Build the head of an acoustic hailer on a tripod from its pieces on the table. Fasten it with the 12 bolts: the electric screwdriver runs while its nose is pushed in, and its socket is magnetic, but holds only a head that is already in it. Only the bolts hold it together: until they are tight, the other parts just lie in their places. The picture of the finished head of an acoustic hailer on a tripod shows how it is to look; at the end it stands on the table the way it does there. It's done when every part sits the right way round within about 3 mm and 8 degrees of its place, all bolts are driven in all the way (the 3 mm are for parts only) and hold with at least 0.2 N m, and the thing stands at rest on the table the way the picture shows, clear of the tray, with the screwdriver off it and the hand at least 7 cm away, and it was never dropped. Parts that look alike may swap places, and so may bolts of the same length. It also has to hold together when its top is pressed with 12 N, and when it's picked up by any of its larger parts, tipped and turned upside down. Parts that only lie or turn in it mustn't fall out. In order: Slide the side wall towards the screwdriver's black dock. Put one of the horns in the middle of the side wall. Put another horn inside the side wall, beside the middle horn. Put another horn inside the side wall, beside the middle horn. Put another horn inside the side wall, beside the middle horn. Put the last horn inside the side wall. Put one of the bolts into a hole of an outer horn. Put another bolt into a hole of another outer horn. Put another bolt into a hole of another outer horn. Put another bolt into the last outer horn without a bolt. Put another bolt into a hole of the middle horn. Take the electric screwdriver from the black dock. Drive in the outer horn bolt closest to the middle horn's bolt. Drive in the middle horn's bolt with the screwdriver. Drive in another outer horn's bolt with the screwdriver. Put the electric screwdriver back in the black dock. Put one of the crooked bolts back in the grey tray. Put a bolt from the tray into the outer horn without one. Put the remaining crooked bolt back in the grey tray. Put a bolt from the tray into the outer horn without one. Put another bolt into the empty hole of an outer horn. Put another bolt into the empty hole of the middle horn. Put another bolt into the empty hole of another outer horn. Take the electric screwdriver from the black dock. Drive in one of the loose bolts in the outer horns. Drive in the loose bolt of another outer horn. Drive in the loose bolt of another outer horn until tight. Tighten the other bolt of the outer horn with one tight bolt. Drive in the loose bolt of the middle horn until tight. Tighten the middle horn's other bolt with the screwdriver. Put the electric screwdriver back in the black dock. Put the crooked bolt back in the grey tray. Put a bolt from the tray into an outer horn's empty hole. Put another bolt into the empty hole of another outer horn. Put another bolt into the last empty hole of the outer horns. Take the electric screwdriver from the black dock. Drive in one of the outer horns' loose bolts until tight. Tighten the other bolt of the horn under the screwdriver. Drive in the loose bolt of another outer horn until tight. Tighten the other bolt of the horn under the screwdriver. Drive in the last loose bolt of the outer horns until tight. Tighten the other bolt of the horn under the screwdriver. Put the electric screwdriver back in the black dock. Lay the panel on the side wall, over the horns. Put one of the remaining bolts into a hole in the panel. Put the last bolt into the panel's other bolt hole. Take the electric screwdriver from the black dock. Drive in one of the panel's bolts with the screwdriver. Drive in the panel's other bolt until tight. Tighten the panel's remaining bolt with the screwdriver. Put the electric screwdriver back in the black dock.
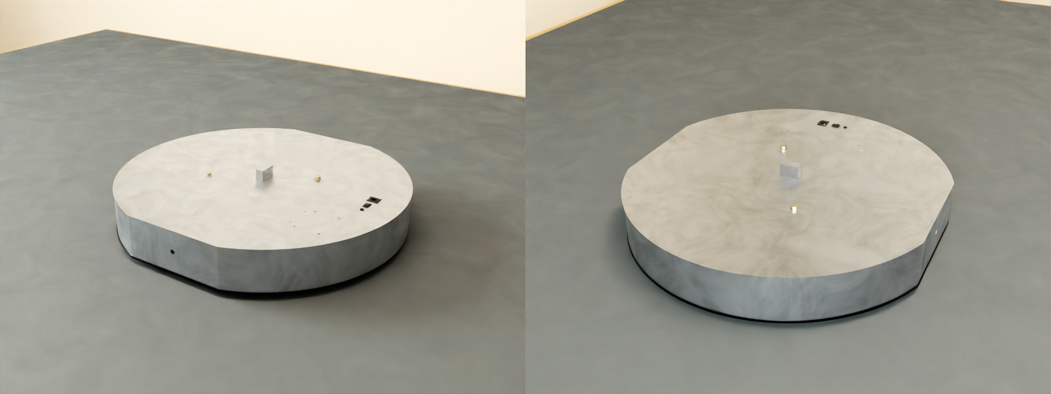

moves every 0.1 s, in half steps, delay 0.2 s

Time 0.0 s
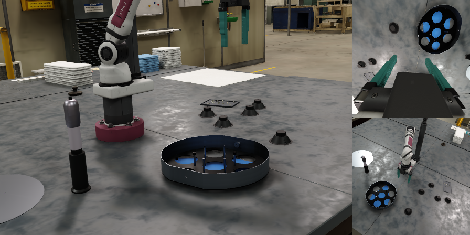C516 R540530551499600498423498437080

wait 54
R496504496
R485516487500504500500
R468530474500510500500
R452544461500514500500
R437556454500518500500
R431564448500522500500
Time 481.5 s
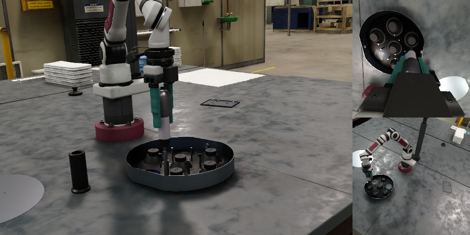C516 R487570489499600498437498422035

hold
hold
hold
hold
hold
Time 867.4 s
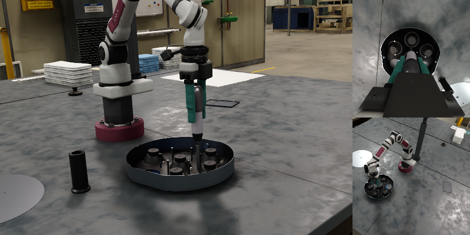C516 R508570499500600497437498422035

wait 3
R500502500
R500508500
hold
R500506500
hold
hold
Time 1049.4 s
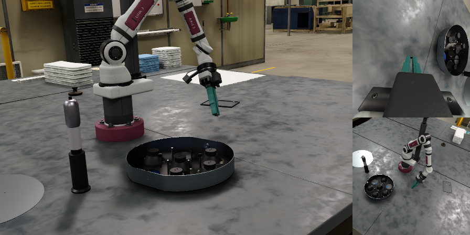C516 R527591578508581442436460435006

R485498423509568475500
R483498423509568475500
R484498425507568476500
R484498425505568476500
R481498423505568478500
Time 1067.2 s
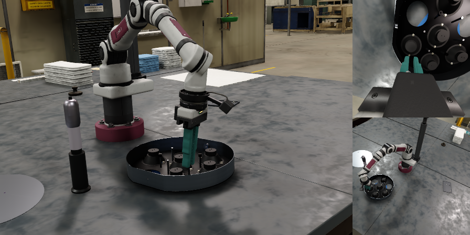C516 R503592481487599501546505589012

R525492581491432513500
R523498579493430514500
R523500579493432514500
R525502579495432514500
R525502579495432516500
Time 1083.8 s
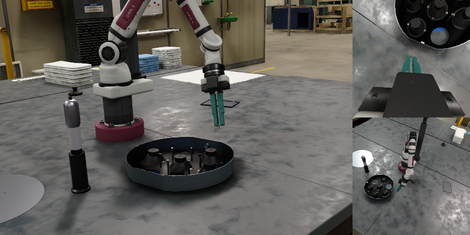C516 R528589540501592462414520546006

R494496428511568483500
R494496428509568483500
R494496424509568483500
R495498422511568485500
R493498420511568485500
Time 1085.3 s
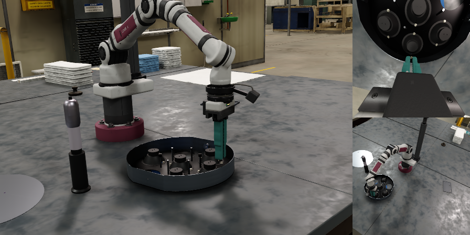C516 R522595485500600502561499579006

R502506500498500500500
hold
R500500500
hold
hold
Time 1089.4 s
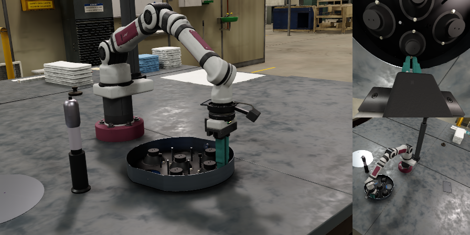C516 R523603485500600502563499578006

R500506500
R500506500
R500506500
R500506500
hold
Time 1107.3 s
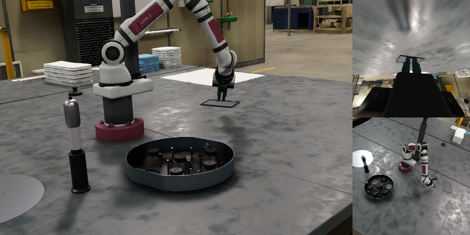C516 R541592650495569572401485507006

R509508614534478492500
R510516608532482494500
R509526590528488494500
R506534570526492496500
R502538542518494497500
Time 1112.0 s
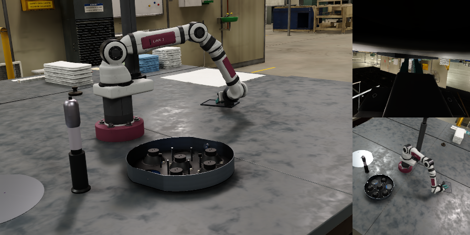C516 R543604687479539590402496479012

hold
R500504502500502500496
R500512502500502500500
R500510500
R500504500500500500506
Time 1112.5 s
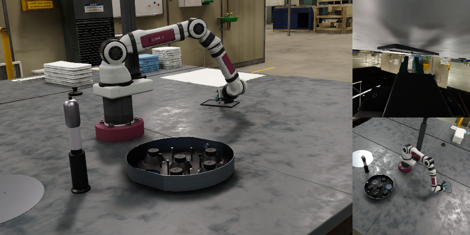C516 R543602687480539590402496480015

hold
hold
hold
hold
hold
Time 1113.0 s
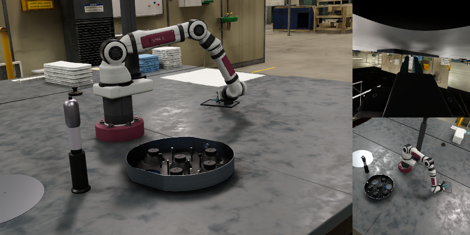C516 R543603687481539590402496481011

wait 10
R500506498
R500510498
R500508500
R500504500
hold
hold
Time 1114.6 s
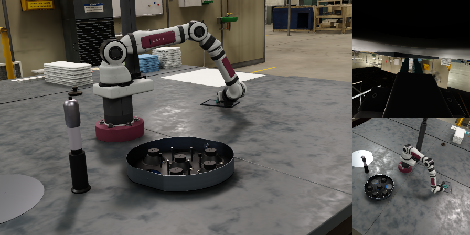C516 R543604687481539590402496480011

hold
hold
R500502500
hold
R500502500
hold
R500504500
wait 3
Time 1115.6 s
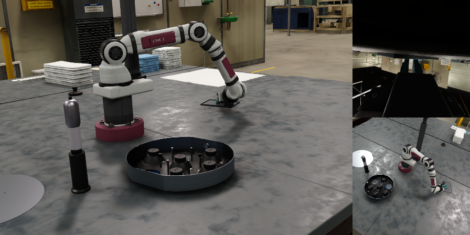C516 R543604687481538590402496481011

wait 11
R498502500500500500496
hold
hold
R500502500498500500497
hold
hold
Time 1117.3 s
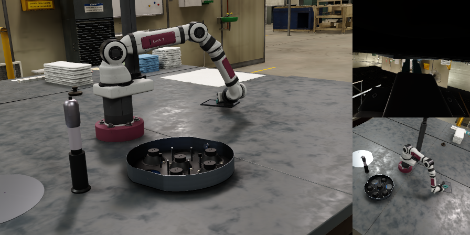C516 R543604687481538590402496481006

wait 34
R500502500500500500505
hold
hold
hold
hold
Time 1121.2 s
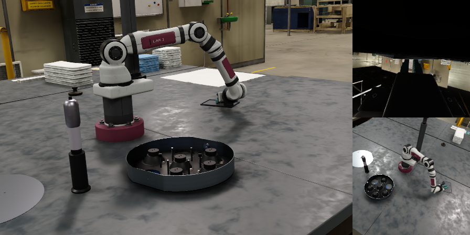C516 R543604687481538590402496481011

hold
hold
hold
hold
hold
hold
R500502498
R500500498500500500500
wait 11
R500500500500500500496
hold
hold
R500500500500500500497
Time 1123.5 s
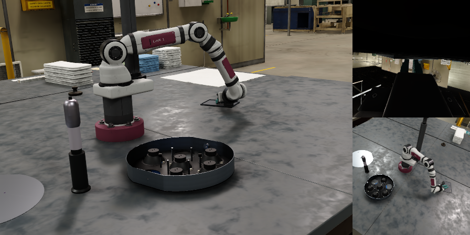C516 R543604686481538591402496481006

hold
hold
R500500500500500500504
hold
hold
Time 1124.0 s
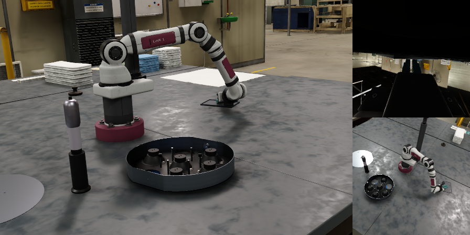C516 R543604686481538590402496481005

hold
hold
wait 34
R500496500
R500478498498502500500
R501460490494502500500
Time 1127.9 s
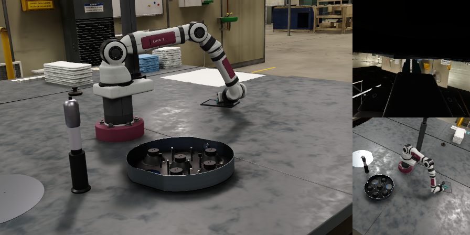C516 R543604686481538590402496481004

R498450464486506503500
R494452434476510503500
R493464410470514506500
R494480396468516508500
R493490388470518508500
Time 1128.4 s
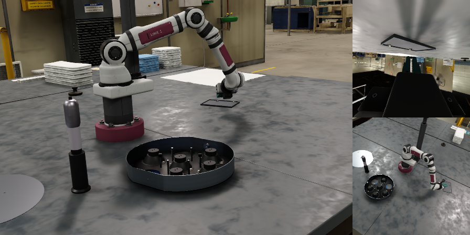C516 R542594677487548586401493488004

R491496386471522510500
R491498384469526512500
R491500380469528512500
R491498378471530514500
R491498380475532514500
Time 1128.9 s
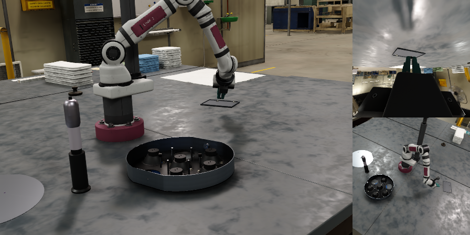C516 R541592648498568573402485512004

R491500382475536514500
R491502382475538516500
R489500382477540515500
R489498382479540515500
R489498384481542515500
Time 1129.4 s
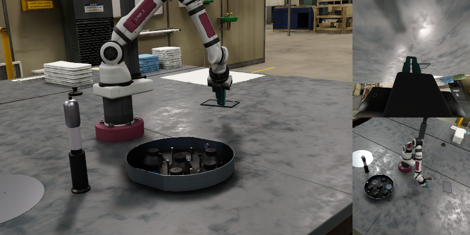C516 R538591618510582556413480545004

R491496384481542515500
R489496382483544515500
R489498380483544515500
R489498380485546515500
R489498382485546515500
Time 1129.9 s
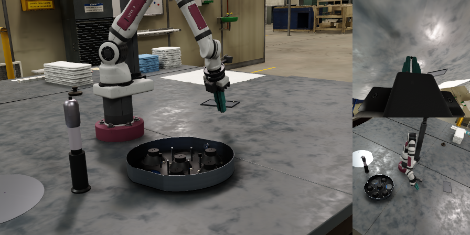C516 R535590588517590539438479576004

R487498383487546513500
R485496381487544513500
R487496383489544513500
R487498385489544515500
R487496385491544513500
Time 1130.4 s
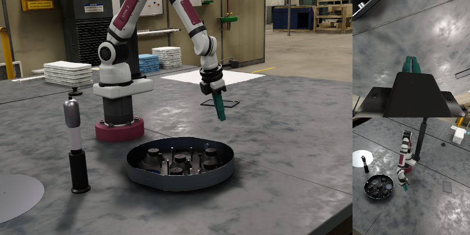C516 R532589557519596523475482595004

R487494381491544513500
R489494380491544513500
R489496382491544513500
R487496385491542511500
R485496387493540510500
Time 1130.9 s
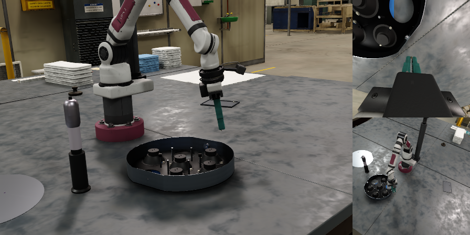C516 R528588528514598511514487598004

R485498385493540510500
R487502385495538510500
R486512391495534510500
R486520403494530508500
R488532427494526506500
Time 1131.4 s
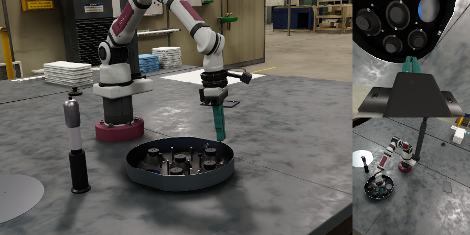C516 R524587499507600503548493588004

R491540450494520504500
R494540474496512502500
R497532490
R500518498
hold
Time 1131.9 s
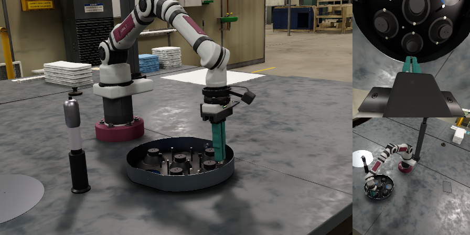C516 R521596485503600500562498578004

hold
hold
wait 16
R502512500
R506528498
R508536498
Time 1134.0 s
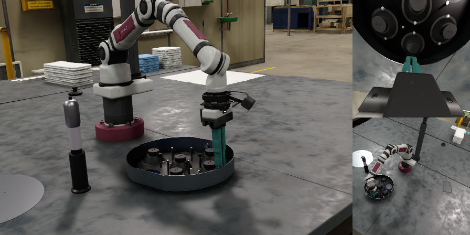C516 R522598485503600500562498578004

R506524498
R502510500
hold
hold
hold
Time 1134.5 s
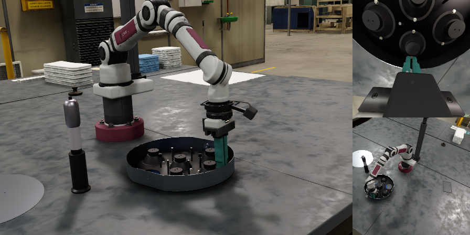C516 R523603485503600500562498578004

hold
R500504500
R500506500
R500506500
R500506500
R500506500
R500506500
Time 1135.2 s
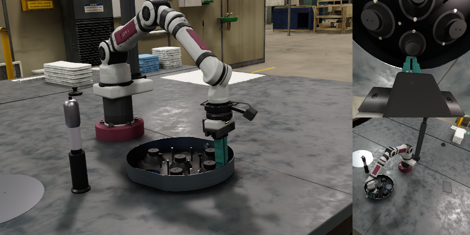C516 R523604485504600499562498578004

R498506502
R498508502
hold
hold
hold
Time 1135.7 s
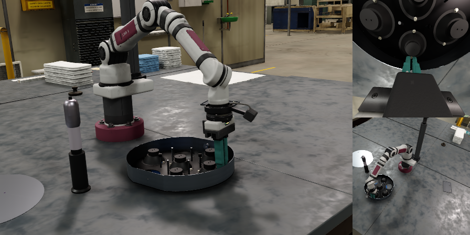C516 R523604485504600499562498578004

hold
hold
hold
hold
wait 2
R498506502
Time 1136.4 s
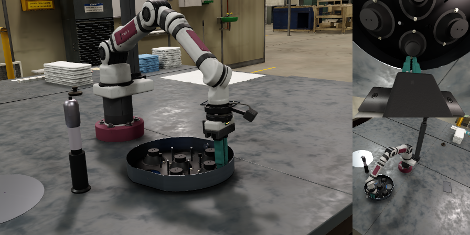C516 R523604485504600499562498578004

hold
hold
R496506504
hold
hold
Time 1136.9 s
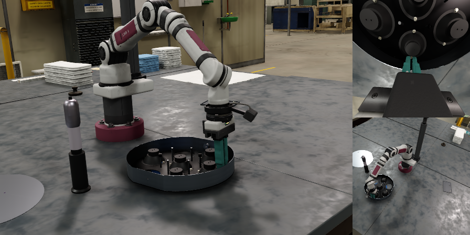C516 R523604485504600499562498578004

hold
R498508502
hold
hold
R500506502
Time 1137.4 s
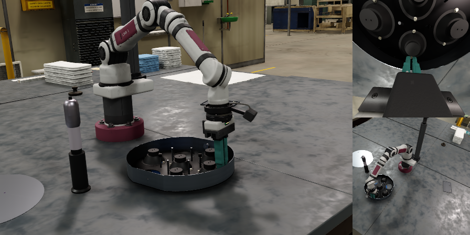C516 R523604485504600499562498578004

hold
hold
R498506502
hold
hold
hold
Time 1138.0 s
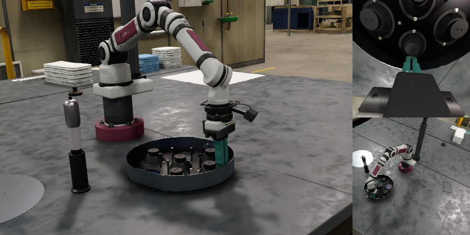C516 R523604485504600499562498578004

hold
hold
hold
hold
hold
R498504502
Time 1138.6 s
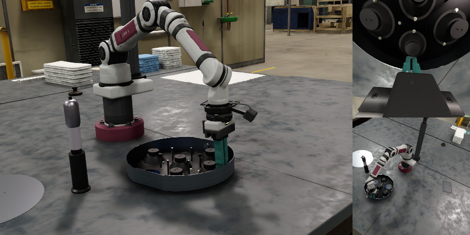C516 R523604485504600499562498578004

R498502500
hold
hold
hold
hold
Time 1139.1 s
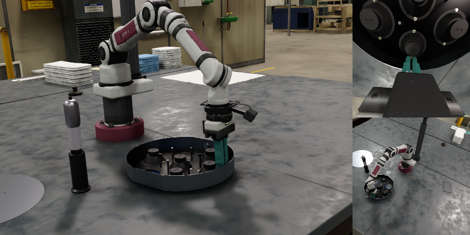C516 R523604485504600500562498578004

hold
hold
hold
R498502500500500500514
R498502500500500500505
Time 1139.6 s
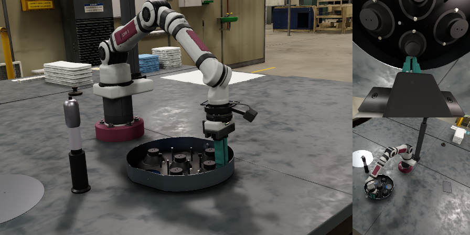C516 R523604485504600500562498578004

hold
R500500500500500502493
hold
R500500500500500500500
hold
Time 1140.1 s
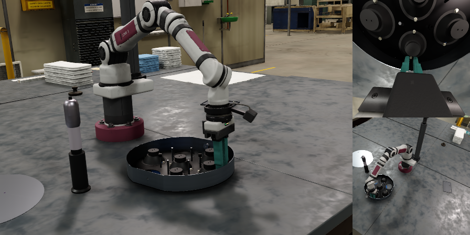C516 R523605485503600500562498578011

hold
hold
hold
R500500500500500500503
R500500500500500500503
